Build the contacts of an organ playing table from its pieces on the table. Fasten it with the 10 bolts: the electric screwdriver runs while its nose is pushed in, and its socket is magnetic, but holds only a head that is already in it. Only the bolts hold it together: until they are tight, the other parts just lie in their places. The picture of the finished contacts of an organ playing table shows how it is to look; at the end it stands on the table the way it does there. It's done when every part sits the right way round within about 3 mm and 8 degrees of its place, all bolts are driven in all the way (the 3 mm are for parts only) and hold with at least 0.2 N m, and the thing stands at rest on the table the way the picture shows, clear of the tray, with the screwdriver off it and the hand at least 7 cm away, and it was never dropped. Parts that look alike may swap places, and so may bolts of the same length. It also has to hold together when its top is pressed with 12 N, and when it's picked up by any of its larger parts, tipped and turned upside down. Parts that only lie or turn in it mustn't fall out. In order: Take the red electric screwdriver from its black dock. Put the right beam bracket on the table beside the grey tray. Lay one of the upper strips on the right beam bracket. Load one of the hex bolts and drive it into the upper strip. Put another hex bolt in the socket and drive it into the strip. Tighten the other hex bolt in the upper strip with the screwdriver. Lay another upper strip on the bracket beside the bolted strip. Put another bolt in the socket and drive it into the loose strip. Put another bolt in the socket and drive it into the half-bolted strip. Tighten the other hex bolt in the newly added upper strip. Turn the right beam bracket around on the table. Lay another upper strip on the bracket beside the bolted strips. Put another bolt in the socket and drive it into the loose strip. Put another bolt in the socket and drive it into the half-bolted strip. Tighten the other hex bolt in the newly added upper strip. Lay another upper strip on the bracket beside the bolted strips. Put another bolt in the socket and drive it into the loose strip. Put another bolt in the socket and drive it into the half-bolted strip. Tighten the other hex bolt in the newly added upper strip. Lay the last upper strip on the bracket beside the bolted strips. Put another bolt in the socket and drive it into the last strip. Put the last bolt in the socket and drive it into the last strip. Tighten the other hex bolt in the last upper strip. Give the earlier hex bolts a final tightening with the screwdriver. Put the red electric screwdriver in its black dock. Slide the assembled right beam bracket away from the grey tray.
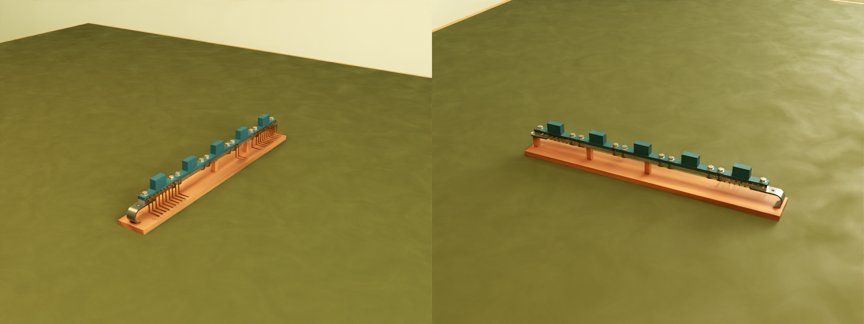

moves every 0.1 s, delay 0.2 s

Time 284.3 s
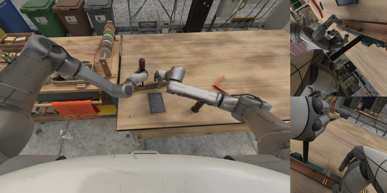C557 R520664385476597495476499597021t515525622i517577623m506547580r489543571e607606305 L492639396486510599401490487000t523433613i522455568m506457569r489460564e414565337 E500558

L499502498m501492496
hold
L500503498
Lr500493493
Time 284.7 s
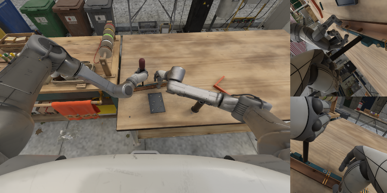C557 R520664385476597495476499597021t515525622i517577623m506547580r489543571e607606305 L492639396486510599401490487000t523433613i522455568m506457569r489460564e414566337 E500558

L500503499
Lm500492496
L500503498
hold
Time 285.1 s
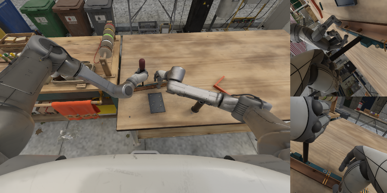C557 R520664385476597495476499597021t515525622i517577623m506547580r489543571e607606305 L492639396486510599401490487000t523433613i522455568m506457569r490460564e414566337 E500558

hold
hold
Lm499492496
hold
